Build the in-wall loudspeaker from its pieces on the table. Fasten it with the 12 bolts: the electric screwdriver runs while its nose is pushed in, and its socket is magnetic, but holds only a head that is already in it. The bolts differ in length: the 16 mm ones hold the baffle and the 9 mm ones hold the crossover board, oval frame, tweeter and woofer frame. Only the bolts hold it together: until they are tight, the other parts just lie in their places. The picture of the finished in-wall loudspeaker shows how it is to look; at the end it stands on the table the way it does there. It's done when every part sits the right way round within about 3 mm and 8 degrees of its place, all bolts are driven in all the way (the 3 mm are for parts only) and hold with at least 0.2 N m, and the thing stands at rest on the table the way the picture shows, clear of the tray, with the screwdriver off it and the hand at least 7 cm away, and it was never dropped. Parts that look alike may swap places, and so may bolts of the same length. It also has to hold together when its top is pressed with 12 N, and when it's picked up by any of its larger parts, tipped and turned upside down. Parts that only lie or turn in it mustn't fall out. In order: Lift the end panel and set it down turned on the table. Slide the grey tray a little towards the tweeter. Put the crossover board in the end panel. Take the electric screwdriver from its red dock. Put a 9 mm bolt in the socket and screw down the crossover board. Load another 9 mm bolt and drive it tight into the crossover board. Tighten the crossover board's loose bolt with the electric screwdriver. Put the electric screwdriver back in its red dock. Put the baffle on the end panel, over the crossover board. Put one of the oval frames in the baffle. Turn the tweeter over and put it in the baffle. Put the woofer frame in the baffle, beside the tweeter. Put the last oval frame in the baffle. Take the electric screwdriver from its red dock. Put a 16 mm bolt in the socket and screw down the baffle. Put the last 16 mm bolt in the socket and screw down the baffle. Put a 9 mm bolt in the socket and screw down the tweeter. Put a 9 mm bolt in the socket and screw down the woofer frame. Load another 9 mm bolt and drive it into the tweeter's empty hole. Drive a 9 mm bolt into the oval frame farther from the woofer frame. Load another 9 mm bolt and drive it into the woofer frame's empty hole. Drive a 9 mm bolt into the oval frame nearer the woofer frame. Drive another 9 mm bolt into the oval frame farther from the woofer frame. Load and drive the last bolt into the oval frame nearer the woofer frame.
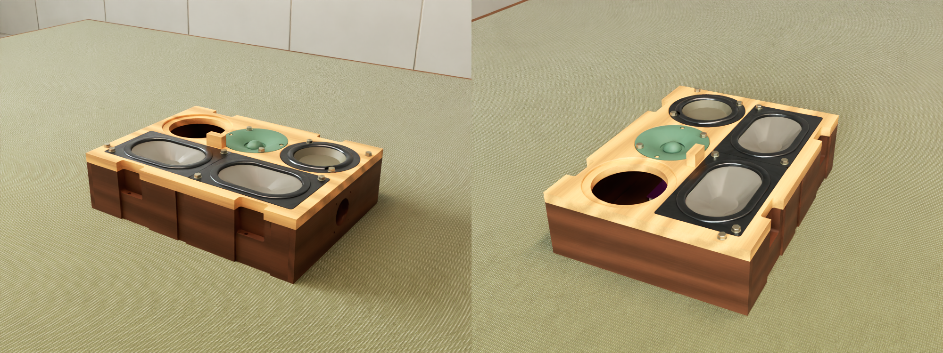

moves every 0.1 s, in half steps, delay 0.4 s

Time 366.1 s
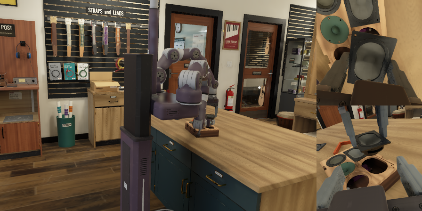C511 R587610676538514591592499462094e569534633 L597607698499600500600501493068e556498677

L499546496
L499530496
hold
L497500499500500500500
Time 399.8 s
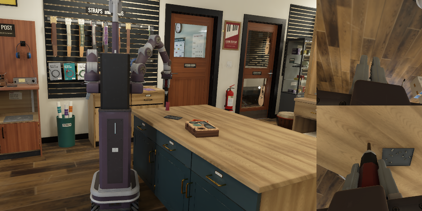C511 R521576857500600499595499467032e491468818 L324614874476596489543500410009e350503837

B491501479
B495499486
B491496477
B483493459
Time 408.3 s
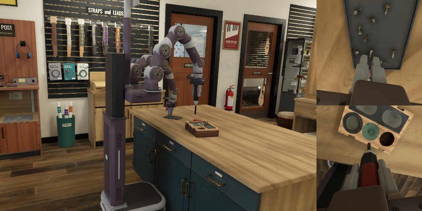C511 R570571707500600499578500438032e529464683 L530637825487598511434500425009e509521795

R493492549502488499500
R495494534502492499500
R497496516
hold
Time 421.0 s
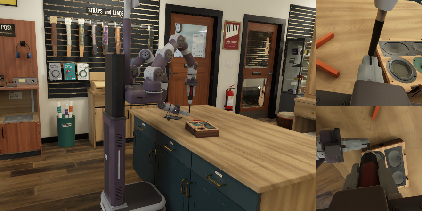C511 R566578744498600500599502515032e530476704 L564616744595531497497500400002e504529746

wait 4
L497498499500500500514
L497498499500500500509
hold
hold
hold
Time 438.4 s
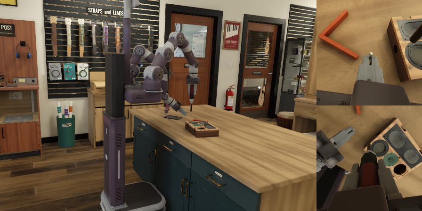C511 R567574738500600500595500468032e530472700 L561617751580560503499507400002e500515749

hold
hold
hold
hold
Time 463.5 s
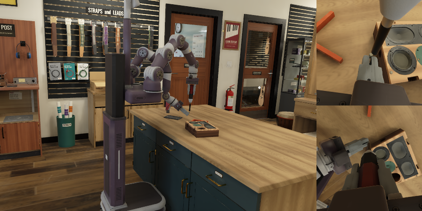C511 R566575744497600498600503492032e531476704 L563616744578562498497500400002e509511746

hold
hold
hold
hold
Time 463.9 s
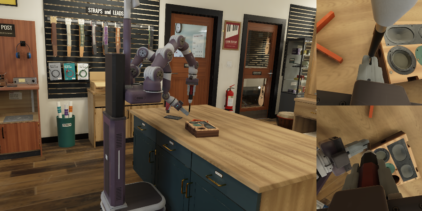C511 R566576745496600499600504494032e531476705 L563615744578562498497500400002e509511746

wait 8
R497498499
R497500499
R497502499
R498502501
hold
R497498499
hold
hold
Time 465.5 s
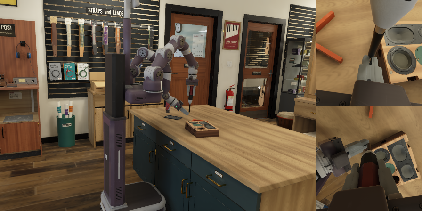C511 R566577745496600499600504494032e531477705 L563615744578562498497500400002e509511746

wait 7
L499500498502500499514
L499500498502500499509
hold
hold
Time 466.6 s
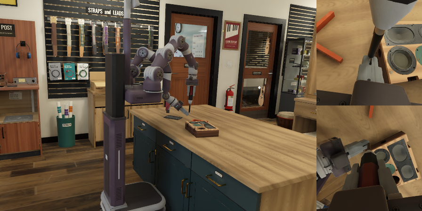C511 R566577745496600499600503494032e531477705 L563615744578562498497500400002e509511746

hold
hold
L498498501
hold
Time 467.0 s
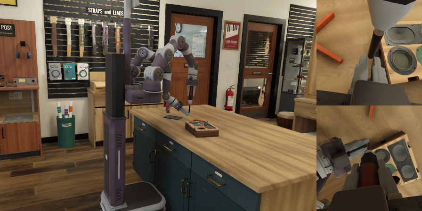C511 R566578745496600499600504494032e531477705 L563616744579562498497500400011e509511745

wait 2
L497498499
R500492487 L491494499
R502488474499504498500 L485488501498500501503
R503490465501508497500 L486492513495492504500
R503498461500508500500 L487504530491484511497
R505502458500508500500 L487512549485474518500
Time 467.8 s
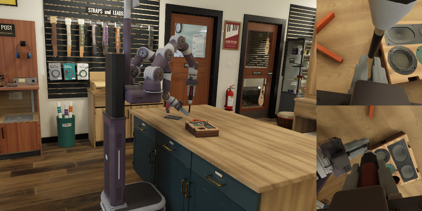C511 R566578745496600499600504494032e531477705 L563616744578562498497500400011e509511746

R507502458499510498500 L483518563481466524500
R505502454499512498500 L477522574477458527500
R504502450500512500500 L475522581474450530500
R505502446500512500500 L473522583473446532500
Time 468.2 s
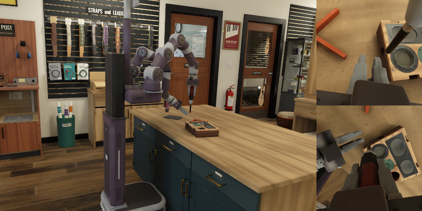C511 R567577738497600499599503490032e531474701 L561615747576565500503497400011e508509747

R507502447499514498500 L473522583475446532503
R508504444499514498500 L472522584474444530500
R508504444499514498500 L473520581476444529497
R507504445499514498500 L471520582476442529500
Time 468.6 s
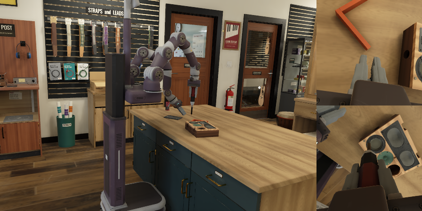C511 R568578729498600500598502482032e532472696 L557620763561578508533484407011e509506756

R505502447499516498500 L473518581477442527500
R505502447498516501500 L472518579479442526500e520514565
R506502449498514501500e513494481 L471518577479444524500
R507506458499512498500 L474520572474442517500
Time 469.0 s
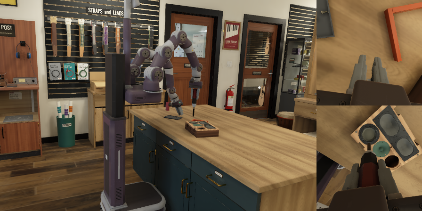C511 R570580717499600500596501472032e533470691 L552624780538592512570480431011e510505766

R504514467499510498500 L481518557469440508503
R502512474499508498500 L487512549469440502500
R499518479 L488514544468440500497
R499518485500504500500 L491516543468442500497
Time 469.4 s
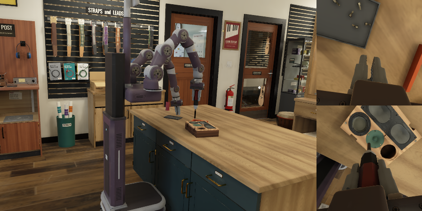C511 R572581707499600500592501462032e535468686 L547628797516598508594487468011e512508779

R499516492 L493514542470446500497
R499512496 L492512539475452500500
R497510497 L494508532478460499500
R497506497 L494506521483470499500
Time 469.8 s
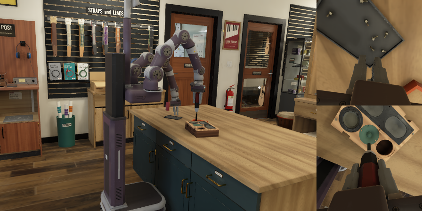C511 R573584701500600500590500457032e537470684 L544632807511599493599489508014e508516791

L494504515487480500500
L496502508494490500500
hold
hold
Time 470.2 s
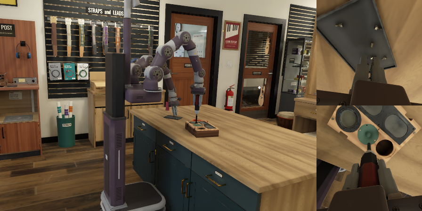C511 R573588700500600500590500456032e539472684 L542635815516596477589496546008e504523801

hold
hold
hold
hold
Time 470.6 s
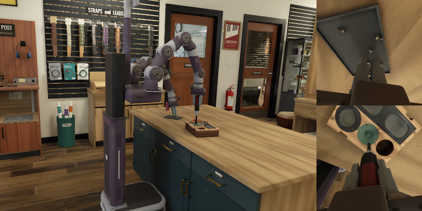C511 R573589700500600500590500456032e539472684 L542636818519594472582500557008e502527803

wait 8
R497498497 L497502499
R496498493 L497506499
R496498493 L497508499
R497498497 L497508499
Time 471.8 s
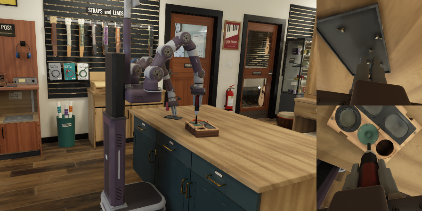C511 R573589700500600500590500456032e539472684 L542636818519594472582500557008e502526803

R497500499 L499508498
R497502499 L499506498
R499502498
R499502498
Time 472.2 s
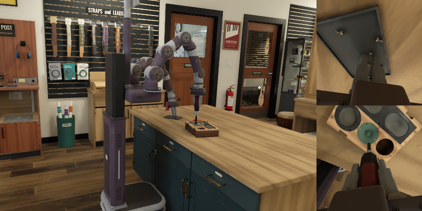C511 R572589699500600500590500456032e539472684 L542637818519594472582500557008e502528803

hold
hold
hold
hold
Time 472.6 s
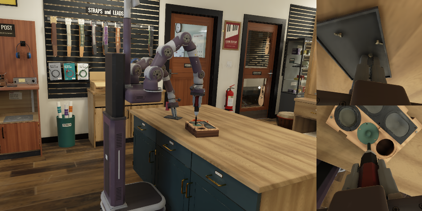C511 R572591699500600500590500456032e540473684 L542639818519594472582500557008e502529804

hold
L497498499500498500497
R497500499
R497502499
R499504498
R499504498
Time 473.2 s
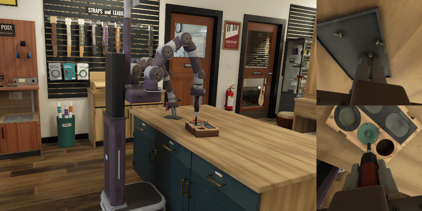C511 R572591699500600500590500456032e540473684 L542639818519594472582500557008e502529803

R497506499
hold
R499506498
R499504498
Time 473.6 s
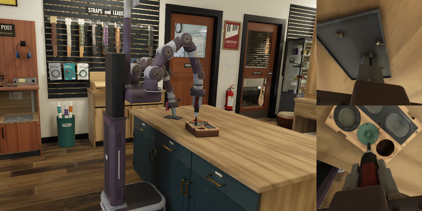C511 R572592699500600500590500456032e541474684 L542639818520594472582500557003e502529804

hold
R497504499
hold
hold
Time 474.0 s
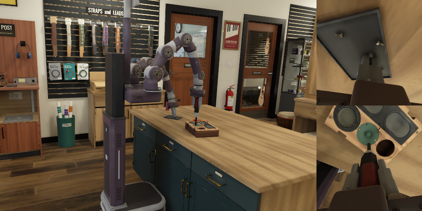C511 R572592699500600500590500456032e541474685 L542639818520594472582500557003e502529804

hold
hold
R499504498 L499496498
L499492498
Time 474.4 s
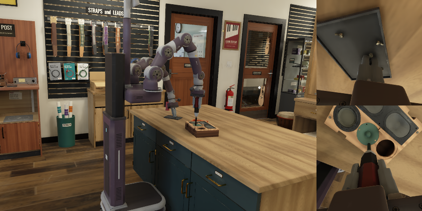C511 R572592699500600500590500456032e541474685 L542639818520594472582500557003e502529804

L499488498
R497504499 L499484498
L499484498
L499486498
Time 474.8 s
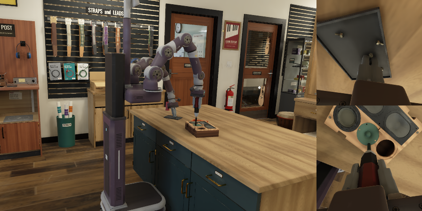C511 R572593699500600500590500456032e541474685 L542639818520594472582500557003e502529804

R499506498
hold
hold
R497504499
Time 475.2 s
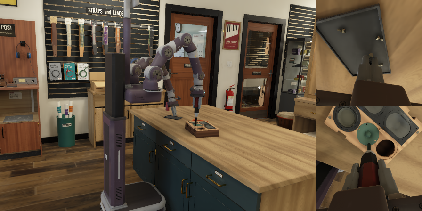C511 R572593699500600499590500456032e541475685 L542636818520594472582500557003e502527803

hold
hold
hold
hold
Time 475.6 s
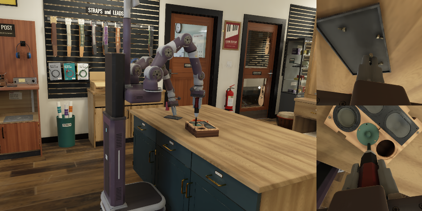C511 R572593699500600499590500456032e542475685 L542636818520594472582500557003e502526803

hold
R497506499 L499498498
hold
hold
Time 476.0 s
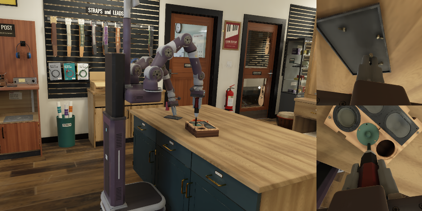C511 R572593699500600499590500456032e542475685 L542636818520594472582500557003e502526803

hold
hold
hold
hold
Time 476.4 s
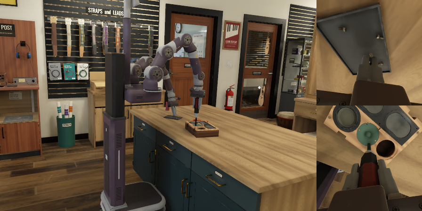C511 R572593699500600499590500456031e542475685 L542636818520594472582500557003e502526803

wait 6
R497502499 L501496496502504499500
R497490499 L502492487508516499500
R497476499 L502488476516528499500
R498464501 L505484466525540498500
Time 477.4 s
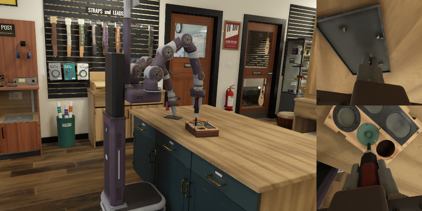C511 R572593699500600499590500456032e542475685 L542636818520594472582500557003e502526803

R499452503 L507480459529548499500
R496452514500498500500 L509478457531552498500
R494456525501496502500 L508478455534556499500
R495464542501494502500 L507480458537560504500
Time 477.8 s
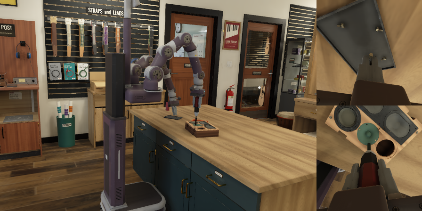C511 R572592699500600500590500456032e540474685 L542635816517595476588496548003e504523801

R497472552501494502500 L509480457537562504500
R494480557501494502500 L516480448530558494500
R492482558503494501500 L519480439522554484500
R490482558503494501500 L521482432522554478500
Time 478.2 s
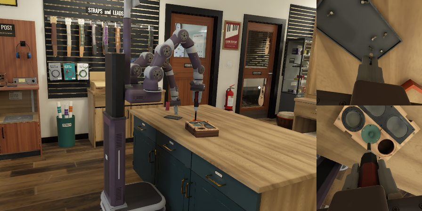C511 R572582703499600500590501457032e535469684 L544630806512599495599488506003e508514790

R490482556501494502500 L522482427523554475500
R493484555501494502500 L523482420524554473500
R495484554503496501500 L527482419524554471500
R496484550503496501500 L527482419524554471500
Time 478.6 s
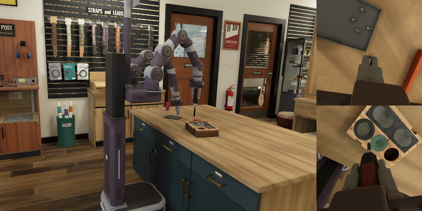C511 R571578714498600500592502461032e533469689 L547627796518598509593486467003e512507778

R495484546 L525482419523552469500
R495486540501498502500 L525482418525552468500
R495488534501498502500 L525482418527550468500
R495492527 L525482418527548468500
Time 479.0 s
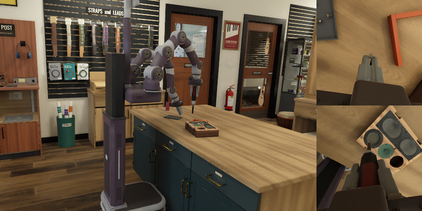C511 R570575726496600500593503465032e532470694 L553623780541590514569479431003e512504767

R494498521 L523482420527546468500
R498502511 L520484430523538469500
R498504505 L516486442519530475500
R498504501 L510490456513522481500
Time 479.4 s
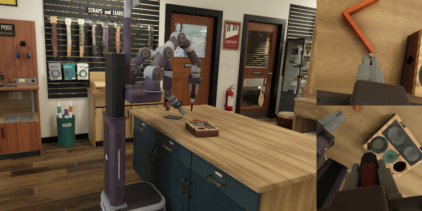C511 R569573735495600500594505467032e532472698 L559619761567574509529485406003e513507756

L507492470508516487500
hold
hold
L498498501
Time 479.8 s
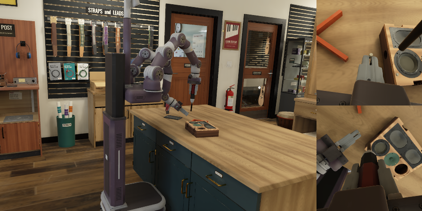C511 R569574738495600500594505467032e532473700 L563616747581559500502498400003e513513747

hold
hold
hold
hold
hold
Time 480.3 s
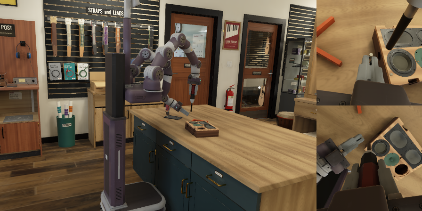C511 R569574738495600500594505467032e532474700 L563616744583555497497500400003e513515746

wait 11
R494496506500494500500
R489496517499488498500
R485500524499484496500
R482502527501482496500
R484504522501484496500
R488502515501488497500
R494502508
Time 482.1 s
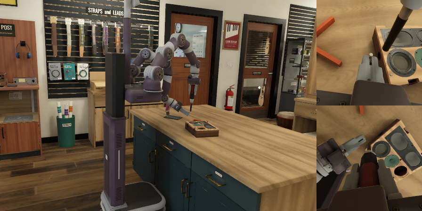C511 R568574739495600500595504471032e532474701 L564616744583555498497500400003e513514746

R497502503
hold
R497498499
hold
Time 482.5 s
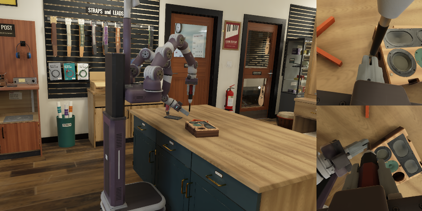C511 R565576744498600499598502481032e530475704 L563616744583555497497500400003e513514746

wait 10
R499498498
hold
R497500499
R497502499
R497502499
